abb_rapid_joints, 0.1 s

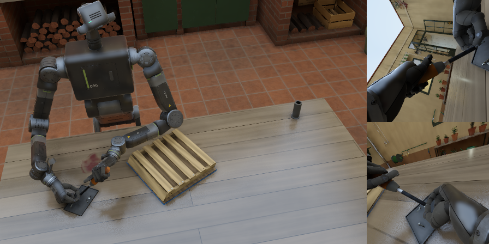R joints 1 26 -6 93 77 -47 6, 445 -173 28, 1 82 -58, 100 -2 0, 0, tips 18 41 106, 19 53 108, 7 45 63, -10 43 56, -22 41 51. L joints 27 17 -66 99 -55 -40 44, 498 -56 128, 89 0 -46, -31 73 -61, 0, tips 66 -96 78, 22 -30 72, 6 -28 61, -11 -27 54, -28 -40 69. Torso joints 324. Base. Camera 1534 163 1415, -72 10 -68, 18 98 -4
T_ROB_R: MoveAbsJ [1.3,25.8,-6.1,92.6,76.8,-46.9,5.8], vmax, fine, tool0;
T_ROB_R: g_MoveTo 0.0;
T_ROB_R: Set_thumb [17.7,41.0,106.0];
T_ROB_R: Set_index [18.9,53.2,107.6];
T_ROB_R: Set_middle [6.6,44.9,62.9];
T_ROB_R: Set_ring [-10.5,43.1,55.7];
T_ROB_R: Set_little [-22.4,41.4,50.7];
T_ROB_L: MoveAbsJ [27.4,17.4,-66.5,98.9,-54.7,-39.9,43.8], vmax, fine, tool0;
T_ROB_L: g_MoveTo 0.0;
T_ROB_L: Set_thumb [65.7,-96.0,78.1];
T_ROB_L: Set_index [21.6,-30.2,71.6];
T_ROB_L: Set_middle [5.8,-28.2,61.0];
T_ROB_L: Set_ring [-11.0,-26.6,54.3];
T_ROB_L: Set_little [-27.8,-39.6,69.4];
Set_torso [323.6];
Set_base [0.0,0.0,0.0];

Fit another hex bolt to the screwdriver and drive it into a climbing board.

T_ROB_R: MoveAbsJ [1.3,25.8,-6.1,92.7,76.7,-46.9,5.8], vmax, fine, tool0;
T_ROB_R: g_MoveTo 0.5;
T_ROB_R: Set_thumb [18.5,45.9,103.6];
T_ROB_R: Set_index [20.0,47.9,104.1];
T_ROB_R: Set_middle [6.5,45.0,63.4];
T_ROB_R: Set_ring [-10.8,42.4,56.2];
T_ROB_R: Set_little [-22.0,41.4,50.7];
T_ROB_L: MoveAbsJ [27.0,18.6,-65.8,96.7,-66.0,-32.5,52.5], vmax, fine, tool0;
T_ROB_L: Set_thumb [64.3,-95.4,80.1];
T_ROB_L: Set_index [21.8,-29.4,67.3];
T_ROB_L: Set_middle [5.6,-30.7,58.9];
T_ROB_L: Set_ring [-11.1,-27.9,50.6];
T_ROB_L: Set_little [-27.8,-39.6,67.4];
